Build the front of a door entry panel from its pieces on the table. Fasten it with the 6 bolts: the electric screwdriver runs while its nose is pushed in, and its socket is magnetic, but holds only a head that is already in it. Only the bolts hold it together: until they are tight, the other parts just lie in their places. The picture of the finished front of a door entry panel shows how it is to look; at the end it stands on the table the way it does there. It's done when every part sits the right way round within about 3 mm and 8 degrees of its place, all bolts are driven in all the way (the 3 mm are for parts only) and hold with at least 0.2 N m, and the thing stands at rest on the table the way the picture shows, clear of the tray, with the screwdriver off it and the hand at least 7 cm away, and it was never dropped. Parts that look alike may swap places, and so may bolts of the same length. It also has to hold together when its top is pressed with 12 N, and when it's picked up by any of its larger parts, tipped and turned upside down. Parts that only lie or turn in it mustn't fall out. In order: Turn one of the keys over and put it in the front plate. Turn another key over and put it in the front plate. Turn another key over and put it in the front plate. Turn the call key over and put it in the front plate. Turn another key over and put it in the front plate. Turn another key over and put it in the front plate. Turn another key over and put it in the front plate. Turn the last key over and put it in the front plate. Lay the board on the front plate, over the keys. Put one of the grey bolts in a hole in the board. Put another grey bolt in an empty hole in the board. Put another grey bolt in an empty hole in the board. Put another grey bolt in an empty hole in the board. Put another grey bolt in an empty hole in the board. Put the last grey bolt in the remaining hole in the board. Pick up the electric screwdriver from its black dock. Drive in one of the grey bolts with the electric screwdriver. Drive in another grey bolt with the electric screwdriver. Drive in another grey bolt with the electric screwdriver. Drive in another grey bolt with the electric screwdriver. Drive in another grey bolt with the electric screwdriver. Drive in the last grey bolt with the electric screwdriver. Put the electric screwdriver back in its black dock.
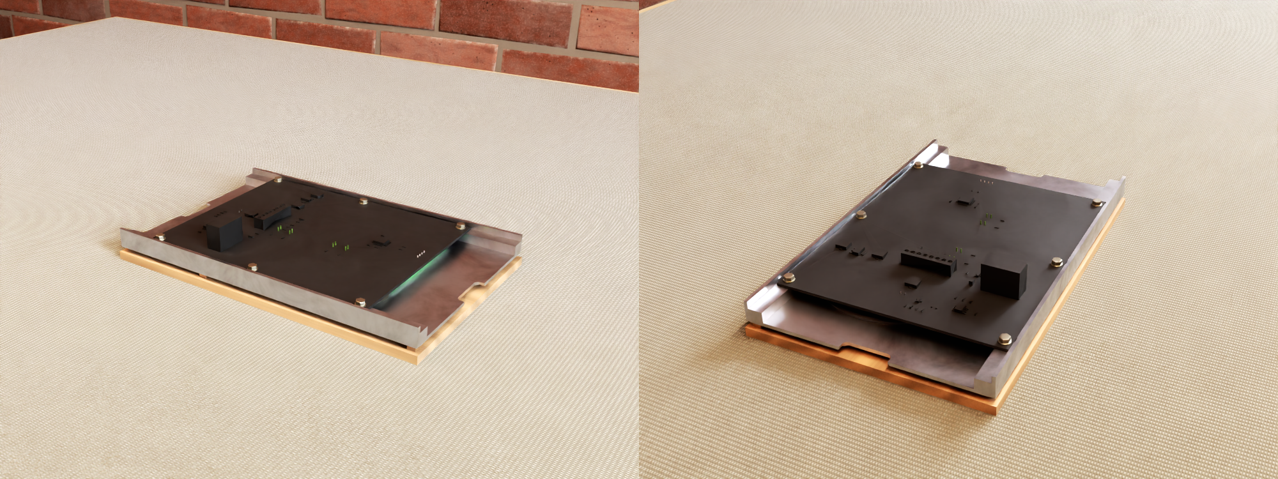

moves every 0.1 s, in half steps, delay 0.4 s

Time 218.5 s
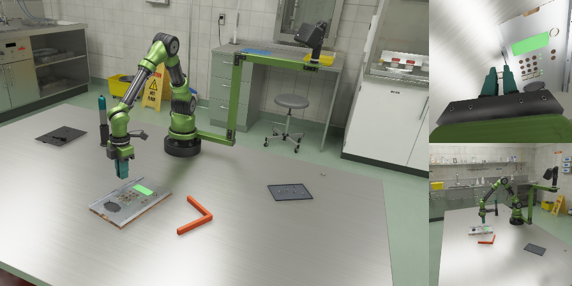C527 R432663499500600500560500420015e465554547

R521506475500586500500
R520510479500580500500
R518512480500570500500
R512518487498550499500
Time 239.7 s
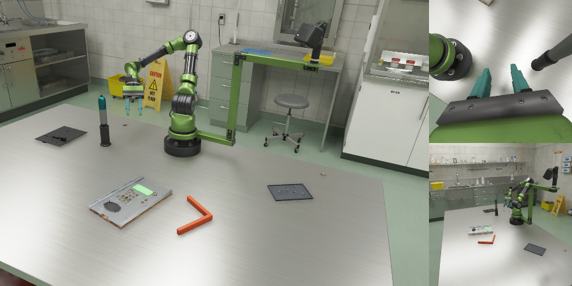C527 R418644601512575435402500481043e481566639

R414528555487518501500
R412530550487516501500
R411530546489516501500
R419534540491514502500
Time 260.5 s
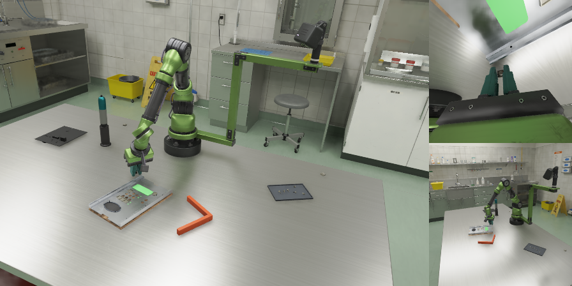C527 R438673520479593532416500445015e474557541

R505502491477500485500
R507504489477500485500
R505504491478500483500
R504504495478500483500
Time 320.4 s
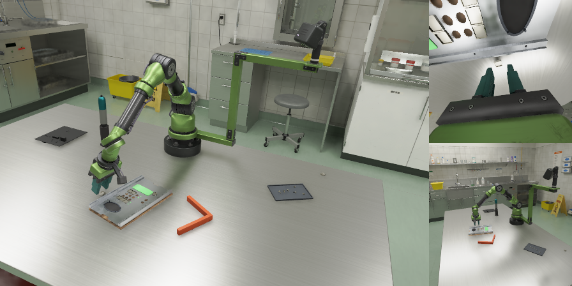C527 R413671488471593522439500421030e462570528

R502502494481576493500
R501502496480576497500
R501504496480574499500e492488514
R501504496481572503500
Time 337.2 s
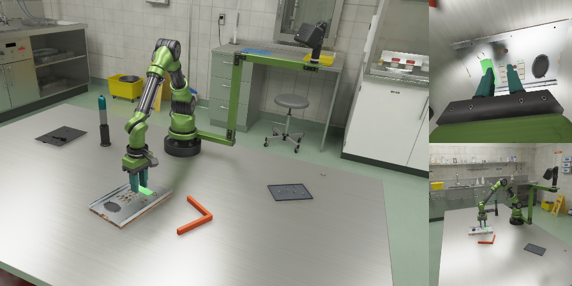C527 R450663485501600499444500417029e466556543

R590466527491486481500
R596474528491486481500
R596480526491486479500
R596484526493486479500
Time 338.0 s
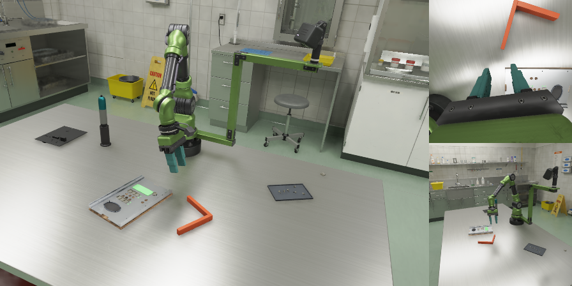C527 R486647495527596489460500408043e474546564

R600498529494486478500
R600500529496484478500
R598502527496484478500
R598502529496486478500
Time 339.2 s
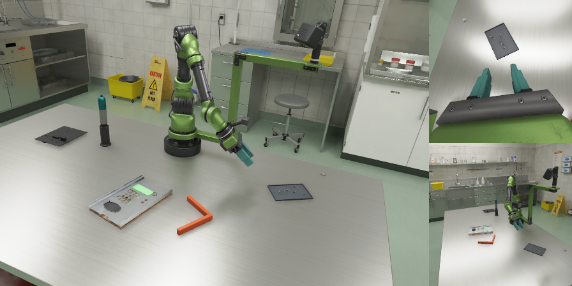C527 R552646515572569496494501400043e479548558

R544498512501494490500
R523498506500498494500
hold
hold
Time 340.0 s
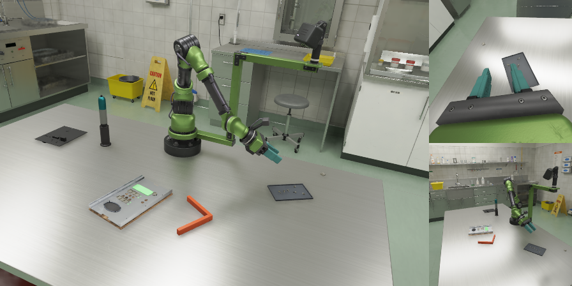C527 R573645521583556504504501400043e482554545

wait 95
R508500502500498500500
R517502507500496500500
R536506514500492500500
R558508524500488500500
R575508531500484500500
R584506535500482500500
R589506539500482500500
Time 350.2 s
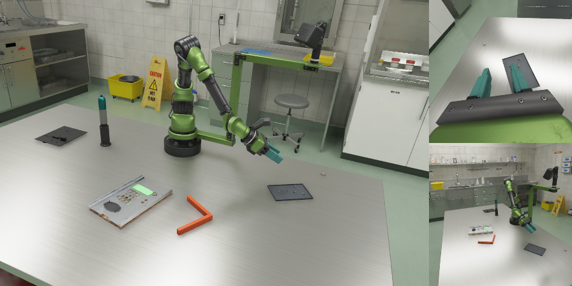C527 R575646521583556505506501400043e484556543

R589506539500482500500
R587508538500482500500
R587510536500482500500
R586520536500482500500
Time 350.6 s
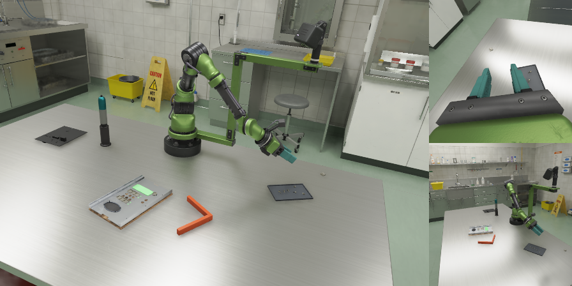C527 R592647529581556516519501402043e494562537

R582532535500482500500e566558485
R574540533501484498500e554568476
R563544526499488498500e548568478
R547544519500490500500e536562481
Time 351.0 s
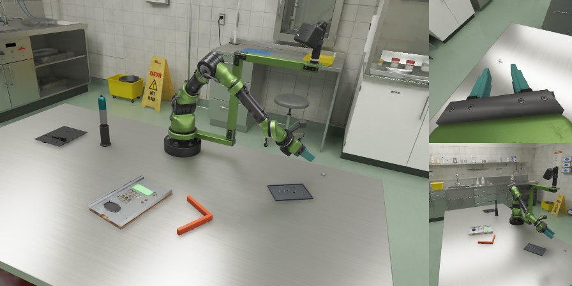C527 R612650537578556527533501405043e510570536

R526544509500494500500
R512538503e508542479
R504526501
R501514498
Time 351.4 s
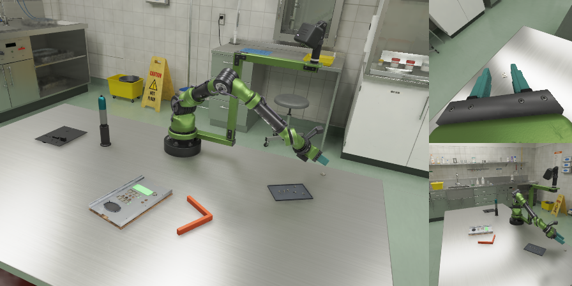C527 R627659544574556536543500410043e521584532

hold
hold
hold
hold
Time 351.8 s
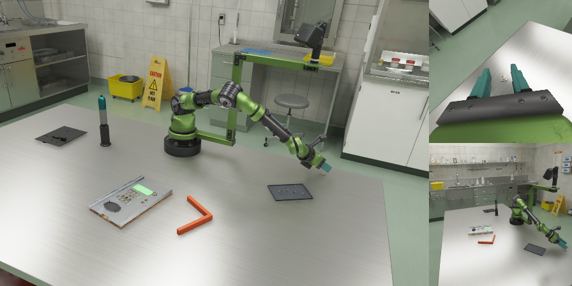C527 R629666545574556537545501411043e523591529

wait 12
R500500500500500500496
R500504500500498500500
R501512498
R502520499500496500500
R502524501500494500500e503528488
R500522500500496500496
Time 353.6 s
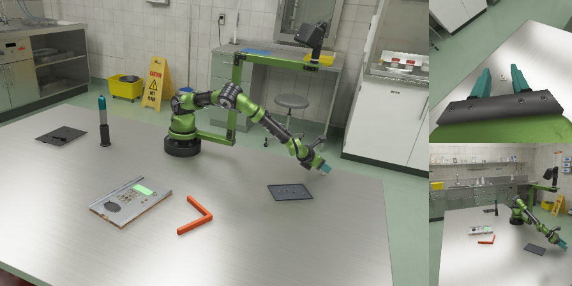C527 R629666545574556537545500411043e523591528

R501518498
R500512500500500500496
R499506502
R500504500500500500496
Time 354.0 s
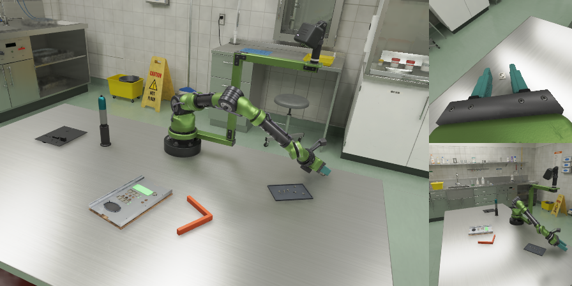C527 R630671544573556540548500412035e524596527

hold
hold
hold
hold
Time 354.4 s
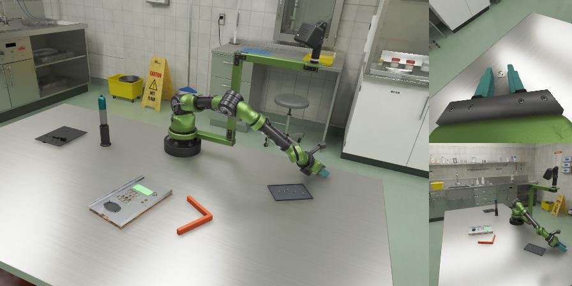C527 R630673544573556540548500412027e524597526

R499504502500500500497
R499502502
R499500502
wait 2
R499498502502500501497
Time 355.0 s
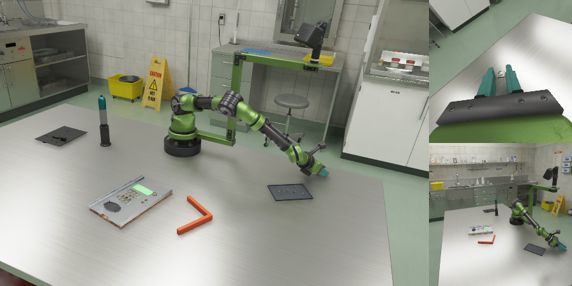C527 R630673544573556540548500412024e523597526

R499498502502500501496
R500500500500500500497
hold
R500500500500500500497
hold
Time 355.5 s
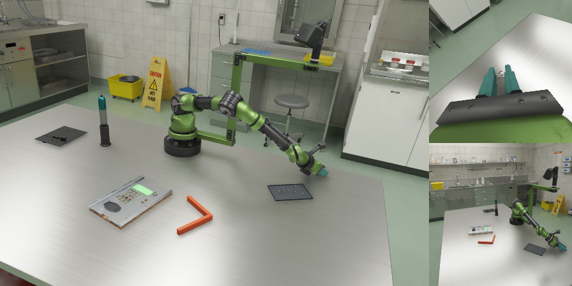C527 R630672544573556540548501412020e523597526

R500500500500500500497
hold
R500496500
R500490500500500500496
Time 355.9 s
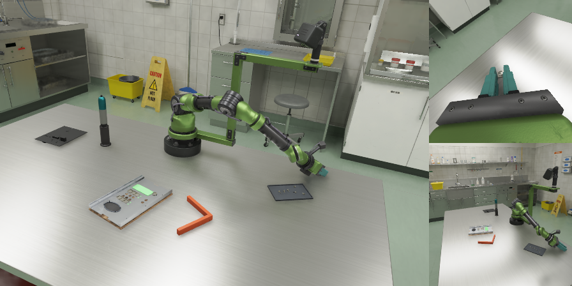C527 R630673544573556540548501412015e523597526

R500482500500500500508
R500480500
R500482500
R500490500
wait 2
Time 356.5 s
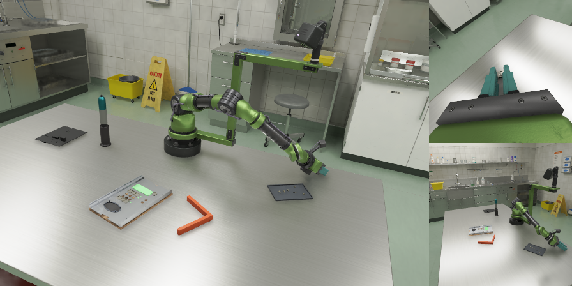C527 R630670544573556540548501412015e523595527

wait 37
R498496499499500502500
R492484498
R477474494496500505500
R454464485492500512500
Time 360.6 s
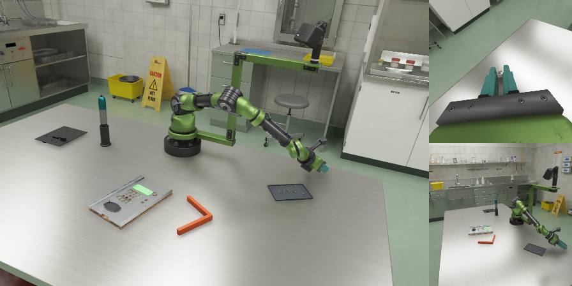C527 R630668544573556540548501412015e523594527

R435460480491500518500
R422464474490500520500
R414470472490498522500e458428534
R410476473487498523500
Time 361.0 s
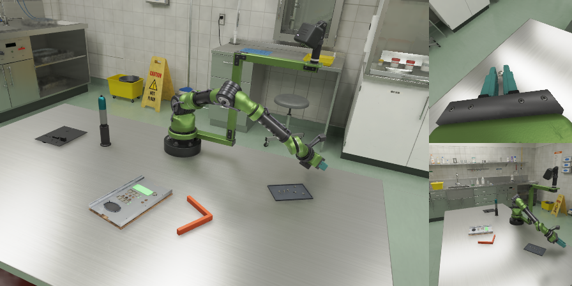C527 R624663543570560538548500412015e520585530

R408480473487500525500
R406484472487500525500
R404488472487500525500
R405490470487500525500
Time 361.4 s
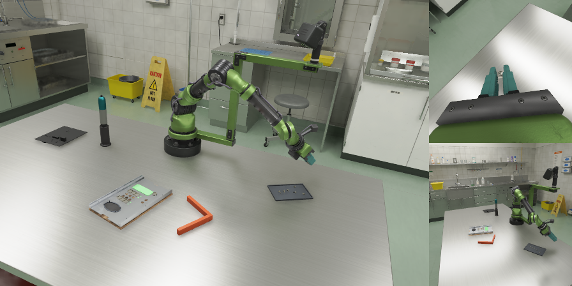C527 R606656537560573533548500412015e511569538

R405490470487498525500
R405494470487498525500
R405498470487500525500
R404500472487500525500
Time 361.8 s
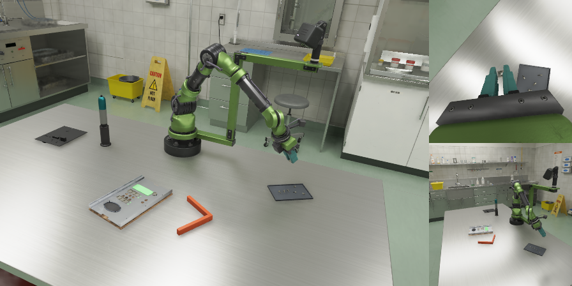C527 R586653531545586524547500412015e504558547

R402502471487500525500
R401506469487500525500
R401508469489500526500
R403510469489500526500
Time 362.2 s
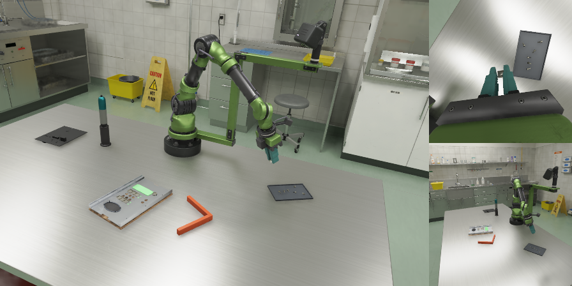C527 R565652525529594516548500412015e498552555

R403512469487500525500
R405512470485500525500
R405514470487500525500
R405518468487498525500
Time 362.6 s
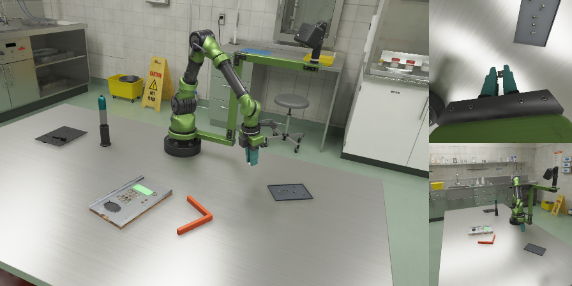C527 R543653518511599507548501412015e494550559

R406522464487500523500
R408524464487500523500
R407528468487500523500
R408532471487500523500
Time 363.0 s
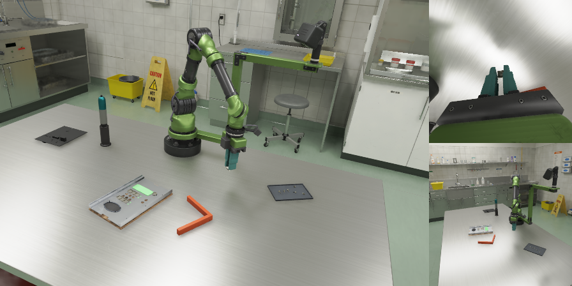C527 R522656511493600496548500412015e492549561

R414536474487500523500
R422540481488500520500e510514470
R439540487492500514500
R464538494495500509500
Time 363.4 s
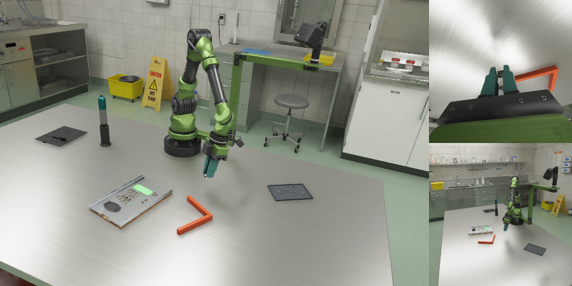C527 R502662504476596487548500412015e492550558

R486532498500500500500e505512474
R498520499505500491500
R505510504509500484500
R509504505512500478500
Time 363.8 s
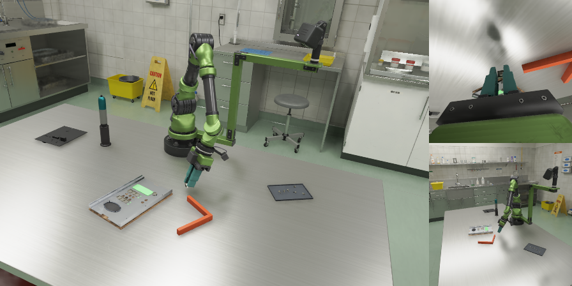C527 R489671501465592482548501412015e495553552

R511504507513500475500
R509502505513500475500
R509504506513498477500
R511504507513498477500
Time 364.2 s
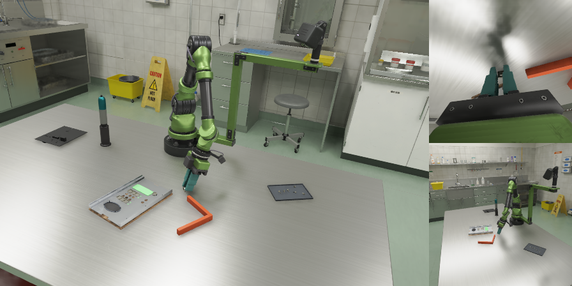C527 R489674502475596487547501412015e491553549

R509504505515500475500
R509506505515500475500
R507506504512500478500
R503506503509500484500
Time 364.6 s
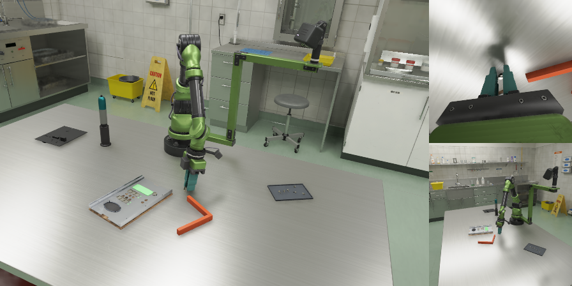C527 R491674502492600496548500412015e482553548

R502504501505500491500
hold
R502504501501500498515
R502504501501500498508
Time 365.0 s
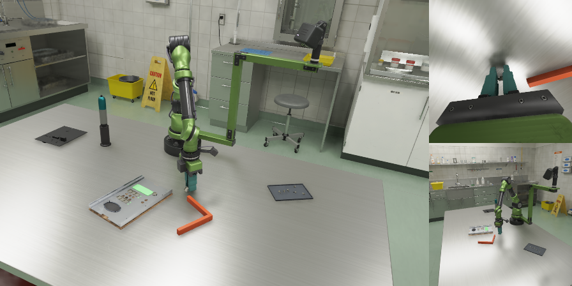C527 R492674503508600504548500412015e474554545

hold
hold
hold
hold
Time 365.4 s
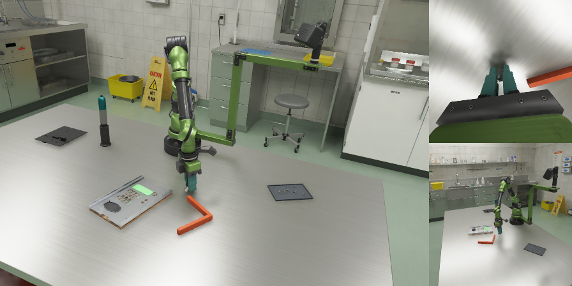C527 R493674503509599505548500412015e473555544

R500498500499500502500
R498494499496500507500
R494490498491500516500
R489488495486500529500
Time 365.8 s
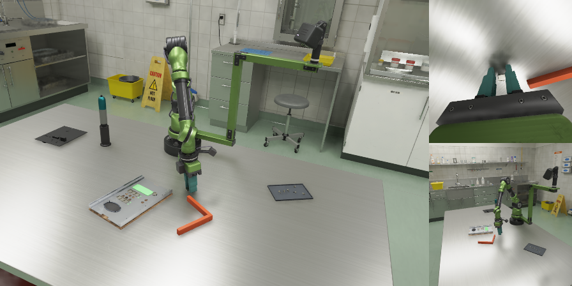C527 R493675503510599505548500412023e473555544

R484486491479500540506
R482488491475500545500
R484490489476500541500
R488492492483500533500
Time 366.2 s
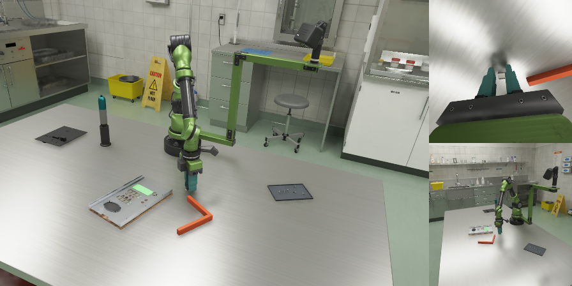C527 R491673503497600499548501412023e479553547

R491494495488500520500
R497498497494500509500
hold
R500500500
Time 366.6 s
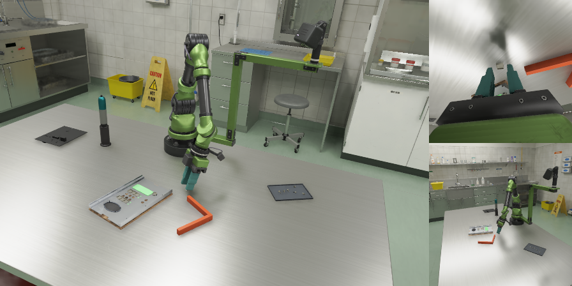C527 R488671501468593483548501412029e492553551

hold
hold
hold
hold
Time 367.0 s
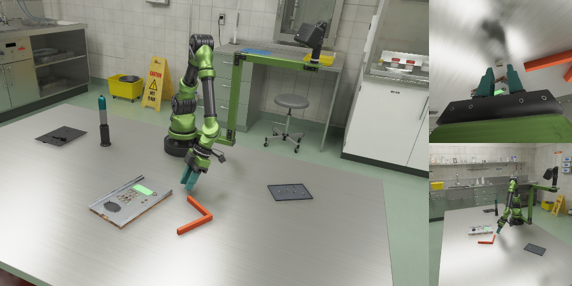C527 R487670500464591480548500412029e494553552

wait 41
R500500500502502499500
R500502500506502491500
R499506502512504480500
R501508502518508465500
R504510501520508458500
R502512501517506461500
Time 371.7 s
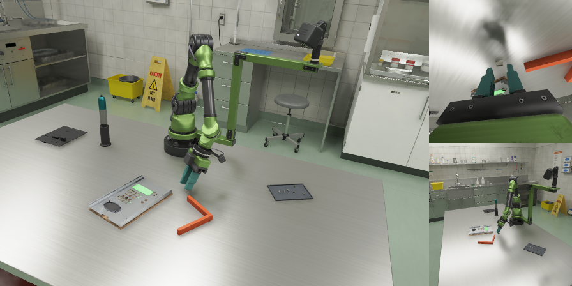C527 R487671500467593483547501412029e493553551

R502512501514506471500
R502510501509504484500
R502506499502500494500
hold
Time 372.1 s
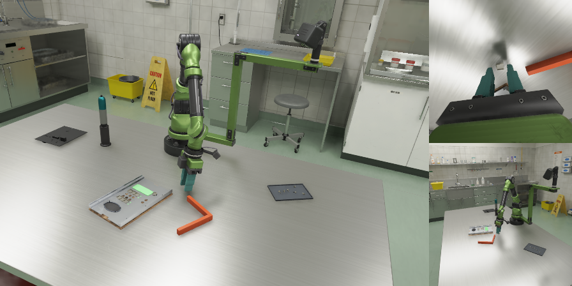C527 R488673501493600497542500409029e481553547

R499500502500500500497
hold
R500500500
R500500500500500500497
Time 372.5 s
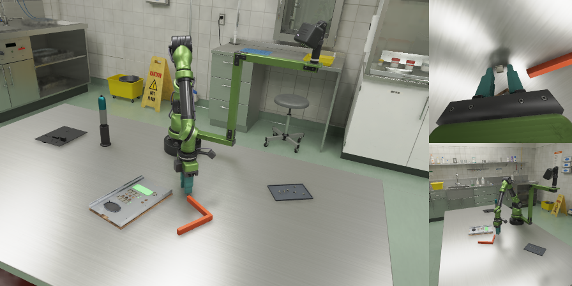C527 R488674501500600500541500409029e477554545

hold
R500500500500500500497
hold
R500500500500500500497
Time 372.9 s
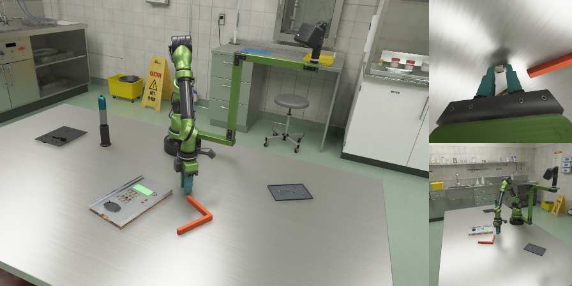C527 R488674501500600501541500409023e477554545

hold
R500500500500500500497
hold
R500500500500500500497
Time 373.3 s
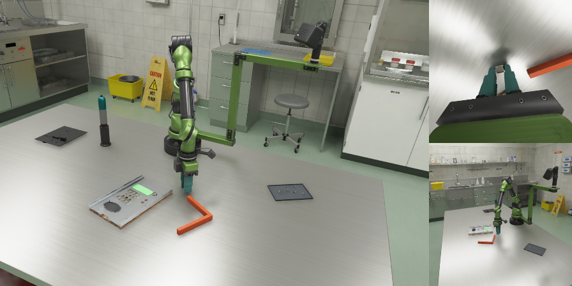C527 R488674501500600501541500409017e477554545

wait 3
R500494500
R498486499
R497474497500496500500
R493466494500488500500
R485468488500470500500
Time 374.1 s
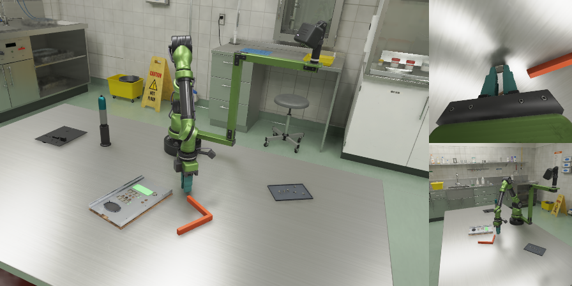C527 R488674501500600501541500409015e477554546

R474474481500452500500
R466480474500436500500
R458488470500424500500
R457490469500418500500
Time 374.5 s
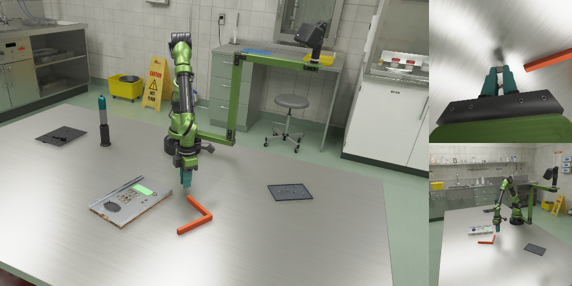C527 R486667500500600501551500414015e476552550

R458490470500418500500
R458494470499418502500
R457498469499418502500
R458504470500418500500
